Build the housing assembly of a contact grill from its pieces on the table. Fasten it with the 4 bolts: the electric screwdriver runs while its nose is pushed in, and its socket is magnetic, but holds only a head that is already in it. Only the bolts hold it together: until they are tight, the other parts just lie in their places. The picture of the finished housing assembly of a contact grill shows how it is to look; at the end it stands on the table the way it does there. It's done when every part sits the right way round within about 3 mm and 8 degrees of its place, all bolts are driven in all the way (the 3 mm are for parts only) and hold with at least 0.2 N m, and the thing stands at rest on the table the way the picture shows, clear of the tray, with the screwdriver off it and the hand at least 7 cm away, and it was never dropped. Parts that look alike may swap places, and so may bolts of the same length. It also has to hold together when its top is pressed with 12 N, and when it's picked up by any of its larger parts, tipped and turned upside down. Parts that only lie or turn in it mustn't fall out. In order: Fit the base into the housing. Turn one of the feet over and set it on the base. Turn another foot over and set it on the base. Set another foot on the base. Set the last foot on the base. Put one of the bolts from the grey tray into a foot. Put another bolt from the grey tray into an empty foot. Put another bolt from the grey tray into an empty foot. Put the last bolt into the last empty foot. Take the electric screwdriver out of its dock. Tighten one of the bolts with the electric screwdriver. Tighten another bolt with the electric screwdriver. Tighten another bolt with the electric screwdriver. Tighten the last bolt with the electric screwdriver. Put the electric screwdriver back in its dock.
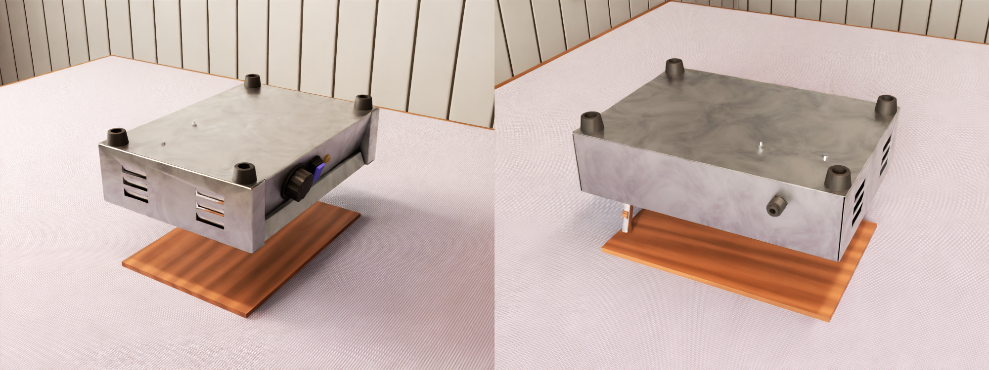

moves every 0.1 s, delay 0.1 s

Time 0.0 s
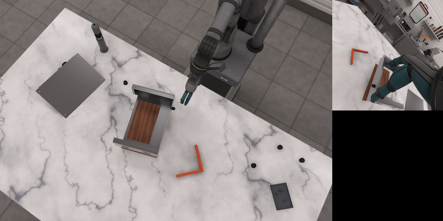C572 R527749351500600501446501416081t513490603i518589604m503589605e574702444

R499500500
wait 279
R498501499
R492504495500499500500
R485509489500498500500
R475515481500496500500
R467519475500495500500
R462522472500494500500
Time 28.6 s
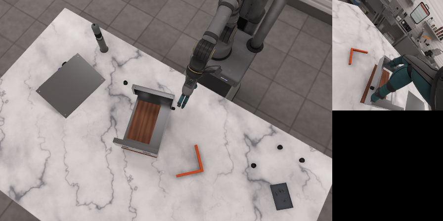C572 R522752347500600501448501415081t513490603i518589604m503589605e571702440

R461522471500494500500
R461522471499494500500
R461522472499495500500
R461522472499494500500
R461522472499494501500
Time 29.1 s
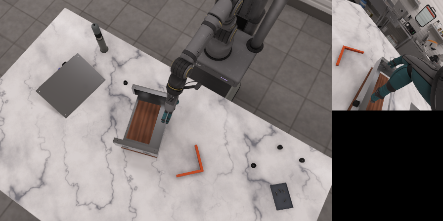C572 R505762334501600501456501410081t513490603i518589604m503589605e559705422

R461522472499494501500
R462522472499494500500
R462522472499494500500
R462522471499494500500
R462522471499495501500
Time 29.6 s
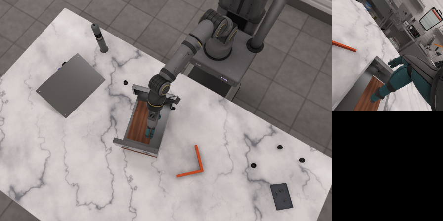C572 R488772322501600501465501406081t513490603i518589604m503589605e544716406

R464522473499495501500
R472523480499496500500
R481523487499497500500
R490522494
R496520497
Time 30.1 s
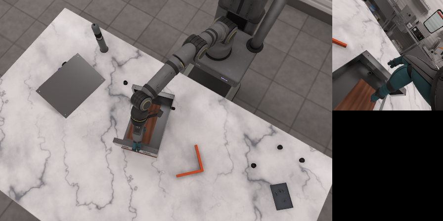C572 R474783311501600501472501404081t513490603i518589604m503589605e530738395

R499516499
R500512500
R499507500
hold
R500500500
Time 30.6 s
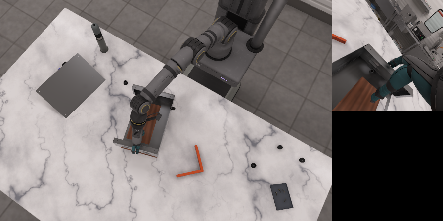C572 R472790310500600500472500404081t513490603i518589604m503589605e529740394

hold
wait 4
R500500501
R501500504
R502499507
R503499511
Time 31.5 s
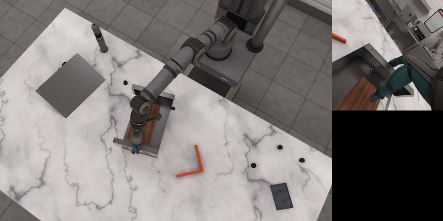C572 R473791310500600500472500404081t513490603i518589604m503589605e529740395

R504499514
R504500517
R505500520i500495502
R505500521i500493503
R506500521i500492503m500498500
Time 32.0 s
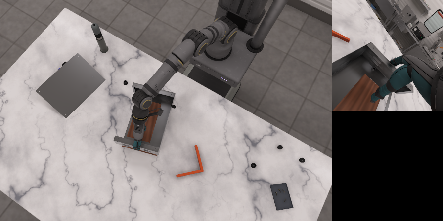C572 R474790316500600500472500404081t513490603i518594602m503591605e531731399

R505500521i500491503m500497500
R505500521i500491504m500497501
R505500521i499491503m500497501
R505500521i499490503m500497501
R505501520
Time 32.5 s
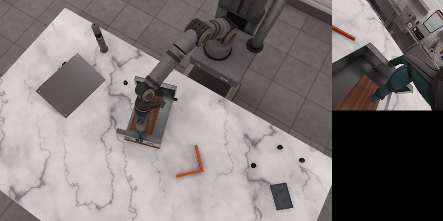C572 R477790324500600500472500404081t513490603i518592603m503590605e533723406

R504502517i500492503m500500499
R502502511m500501500
hold
Ri500494502m500501500
hold
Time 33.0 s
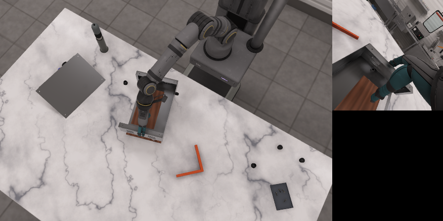C572 R478790330500600500472500404081t513489603i518590604m503589605e535720410

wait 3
R499501501
R498500496
R497496493501500500500
R497487494i499494502
R498479497i499497501
R499474499i500504499
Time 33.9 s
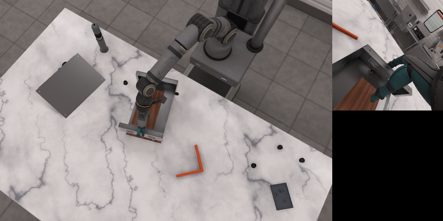C572 R478788328500600501472501404081t513489603i518583606m503589605e535721408

R500478500i500506498
R500487500
Ri500504499
hold
hold
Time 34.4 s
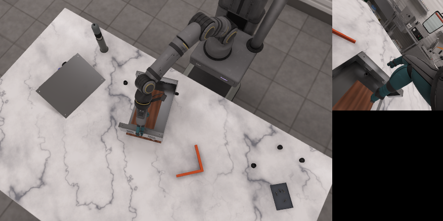C572 R477780328500600501472501404081t513489603i517586605m503589605e536720408

hold
hold
R500499500
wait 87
B500494500
B500483500
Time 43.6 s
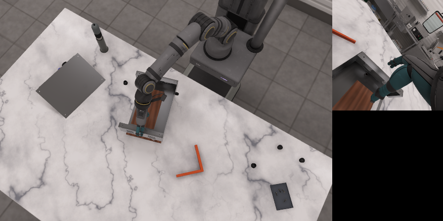C572 R477780328500600501472501404081t513489603i517589604m503589605e536720408

B500468500
B499455499
B499445499
B499440499
B500437499
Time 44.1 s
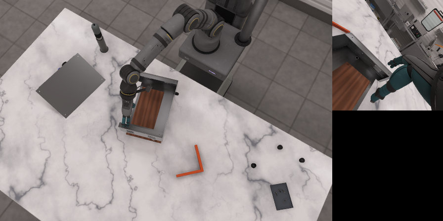C572 R460780339500600501472501404081t513489603i517589604m503589605e521720418

B500439499
R499500500 B500444500
B499454500
B499466500
B500480499
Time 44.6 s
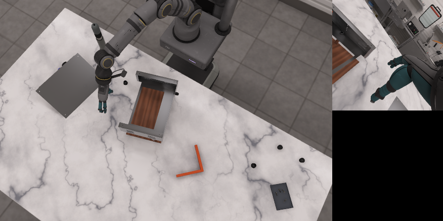C572 R435780355500600501472501404081t513489603i517589604m503589605e496720435

hold
hold
hold
hold
hold
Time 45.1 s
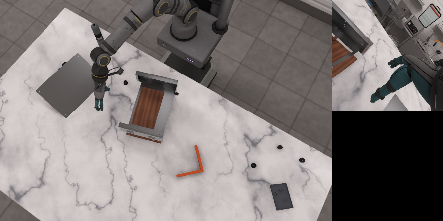C572 R433780357500600501472501404081t513489603i517589604m503589605e492720437

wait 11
R498501503500502500500
R494503509500507500500
R489506517500515500500
R482509527500524500500
R477511535500530500500
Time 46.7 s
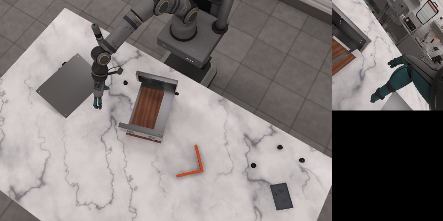C572 R431781360500600501464501407081t513489603i517589604m503589605e493718438

R474513539500533500500
R474513540500534500500
R474513539500535500500
R474513539501535500500
R474514539501535501500
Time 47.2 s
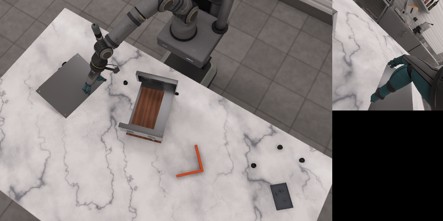C572 R421787375501600500426501432081t513489603i517589604m503589605e498715439

R474514540501535501500
R474514540500535501500
R474514541501534500500
R474514540501534500500
R473514540501534500500
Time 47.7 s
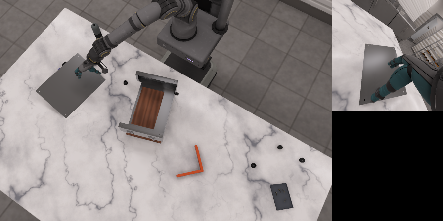C572 R408794395501600499401501487081t513489603i517589604m503589605e501719431

R473514540501535501500
R473514540501535501500
R475514540500535500500
R476515537500532500500
R479516532500528500500
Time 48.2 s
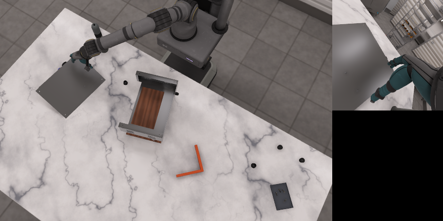C572 R396800413501600500409501541081t513489603i517589604m503589605e494731423

R484518524501521501500
R491519514500512501500
R497518505500505500500
R499515501500501500500
R500511500
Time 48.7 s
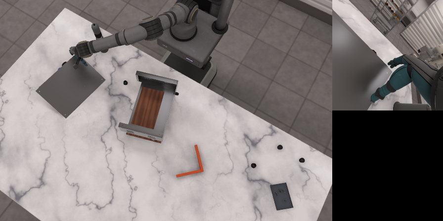C572 R390808423501600499425501566081t513489603i517589604m503589605e486741422

R500506500
hold
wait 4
Ri501499500
R501500499
R505500495
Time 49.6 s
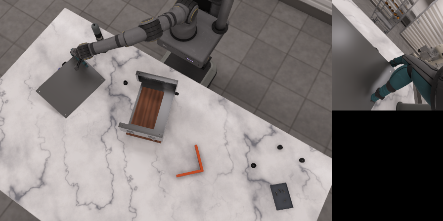C572 R390811423500600500425501566081t513489603i518589604m503589605e486743421

R509500491500502500500
R513499488500504500500
R516500485500506500500i499497501
R517500483500508500500i499495502
R517500482500508500500i499494503
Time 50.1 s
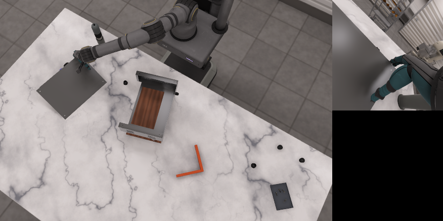C572 R393811420500600500428501569081t513489603i518593602m503589605e488742419

R516500482500508500500i500492503
R516501482500508500500i500490503
R516501482500509499500i500490503
R515501480500508499500i500490503
R515501480500508499500i501490503
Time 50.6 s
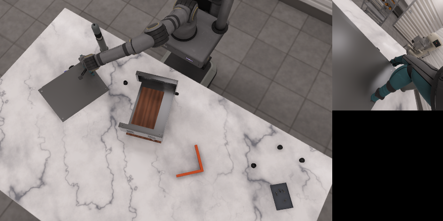C572 R401811412500600500439500579081t513489603i517592602m503589605e492744415

R514501479500508500500i501488504
R514501479500508500500i501487504
R513500480500508500500i500486504
R512501480499508499500i500487503
R511501480499508499500i500487503
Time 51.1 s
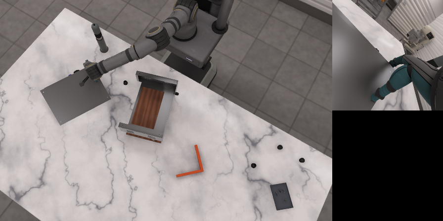C572 R407811403500600500450500587081t513490603i518585605m503589605e493748413

R510501481499508499500
R508501484500506500500
hold
Ri500492501
Ri500493501
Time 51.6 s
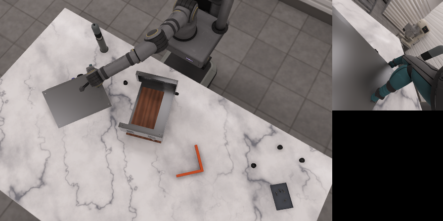C572 R410811397500600500458500591081t513489603i518582606m503589605e491752413

Ri500494501
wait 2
Ri500494501
R500500499
R498498502i500495501
R497493504
R498484504
R499478502i500498500
R500477501
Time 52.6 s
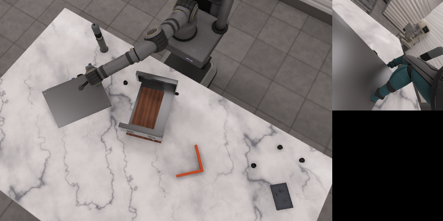C572 R410808398500600500458500591081t513489603i517578607m503589605e491750414

R499481501i500508498
R499489501i500511498
Ri500510498
hold
R500500500i500502499
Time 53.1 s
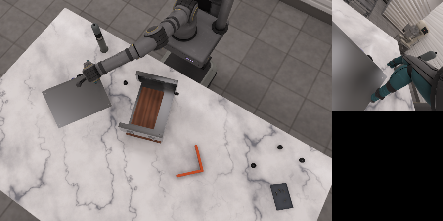C572 R409801399500600500458500591081t513489603i518586605m503589605e491748415

hold
hold
hold
hold
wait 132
B498495500
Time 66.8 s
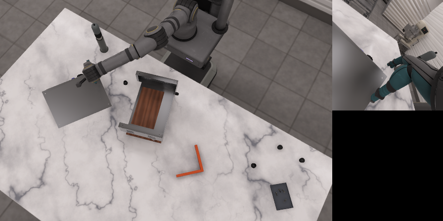C572 R410801399500600500458500591081t513489603i517586605m503589605e491748415

B495486500
B492476500
B488467500
B485458499
B482450499
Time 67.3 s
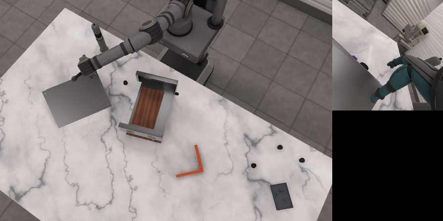C572 R402801408500600500458500591081t513489603i517586605m503589605e485748422

B480444499
B478439500
B477435500
B477433499
B477434499
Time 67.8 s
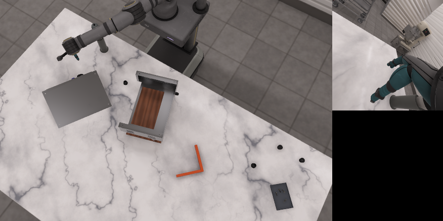C572 R385801431500600500458500591081t513489603i517586605m503589605e466748447

B477436499
B478439500
B480443500
B482449499
B485457499
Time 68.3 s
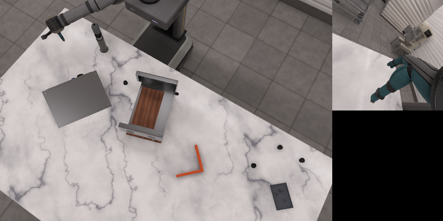C572 R361801462500600500458500591081t513489603i517586605m503589605e445748475

B488465500
B491475500
B494485500
hold
hold
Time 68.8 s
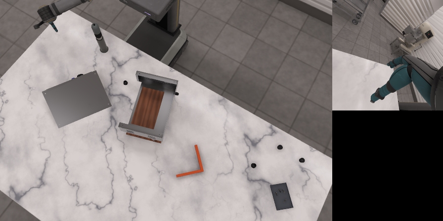C572 R352801474500600499459501591081t513489603i517586605m503589605e434748489

hold
hold
hold
hold
hold
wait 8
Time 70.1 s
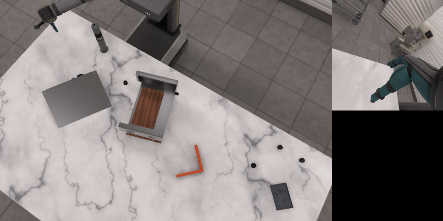C572 R352801474500600500459500591081t513489603i517586605m503589605e434748489

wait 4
Rt500501500i500502499m500499500
R502499498501495497500
R505499494503489494500t500503501i500501500m500498500
R509499488506480490500i500501500m500497500
R513498484509473486500t500505501m500498500
R516498481510468484500t500504501i500499500
R517498480511467483500t500512502i500495501m500497500
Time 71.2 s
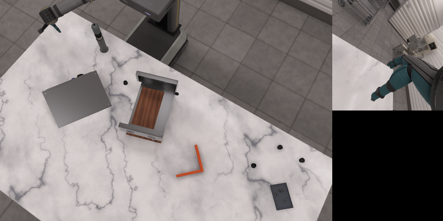C572 R356801470511599507440500580081t513493604i517586605m504587605e435747489

R517499480512466483500t500521502i500488503m500493501
R518498480513466484500t501529500i500483503m500489501
R519499479513466484500t501528497i500482501m500489500
R519498479513467485500t501522495i500485499m500491499
R519499479514467485500t499484499i500507497m500496499
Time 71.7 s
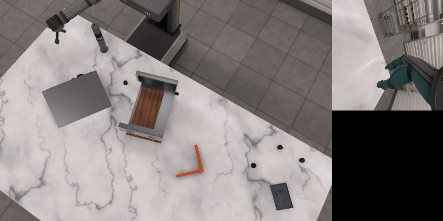C572 R364800462524590536408509539038t514521606i517568609m504576606e439747487

R520499480515467486500t499489501i500501498m500492500
R520499480515466487500t499485501i500503498m500494500
R520500480516466487500t500492500i500501499m500498500
R520500480516467488500m500502500
R521500480517467489500t500498500i500501500m500499500
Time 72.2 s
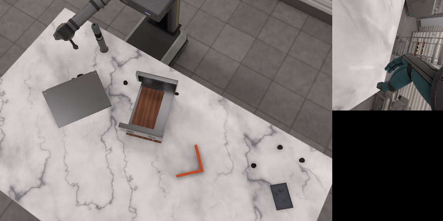C572 R373799454514573567404527491041t513514605i517566605m504567605e444747484

R522499481517467489500m500499500
R522499482517466490500t500502500
R521499482518466490500t500503500i500498500m500499500
R522500482518466491500t500511498i500493499m500496499
R521499482519467492500t501521496i500486498m500492499
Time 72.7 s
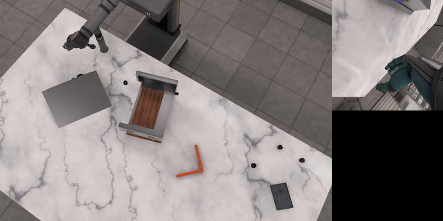C572 R382798445483551584426550455043t513512605i517567605m504568605e452746482

R522499483519467493500t502530490i500480495m500488497
R521500484519467494500t500494501i500502501m500500501
R522500484519467494500t499485503
R521500485520467495500
R521499485520466496500e522489503
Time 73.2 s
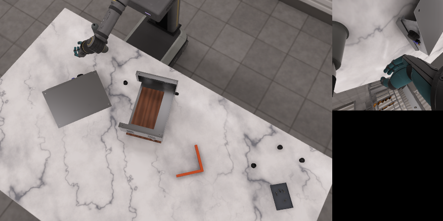C572 R391797437444530577461572443024t513524603i517559605m504562605e461742482

R521499485520466497500i500502500
R521499485520467497500
R520499486520467498500
R520500487520467499500
R519500487520466500500
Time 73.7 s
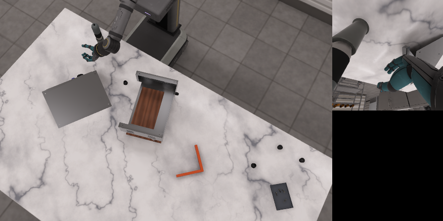C572 R399797429411514544493590458036t512515604i517564606m504564606e470736484

R519501487520466500500
R518502487520467501500
R518504487520467502500
R518505486520467503500
R518507486520466504500
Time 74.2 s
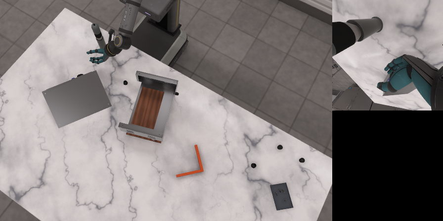C572 R408797421400506495506599489036t512515604i517564606m504564606e475730488

R517508487520466505500
R516510487520467505500
R515511487519468505500
R514513488517470506500
R511516490513476504500
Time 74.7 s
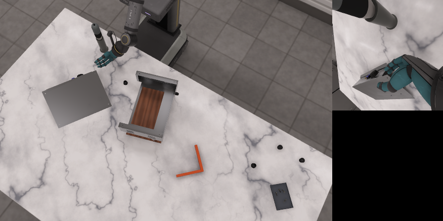C572 R416801413416509447496597523036t512515604i517564606m504564606e476727490

R507519494508485503500
R502518497504493501500
R501514499
R499508500
hold
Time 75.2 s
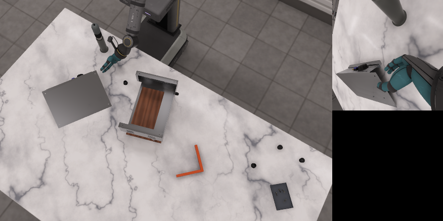C572 R420809409430513430485593533036t512515604i517564606m504564606e477729489

hold
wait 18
R499500500i500499500m500499500
R495500497
R489500494t500501500
R483500490
